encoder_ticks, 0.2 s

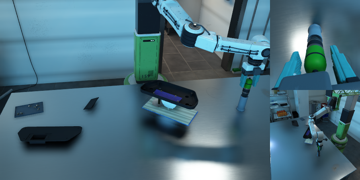R joints -5 74 -90 70 -105 84 -104, 739 391 165, 0 0 -100, -1 -100 0, 56. Torso joints 491. Base. Camera 1739 -351 844, -83 12 -55, 14 99 0
1994,2894,1020,2843,855,3006,864,56,491,0,0,2048

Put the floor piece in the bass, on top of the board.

2004,2931,1038,2873,883,3042,880,56,491,0,0,2048
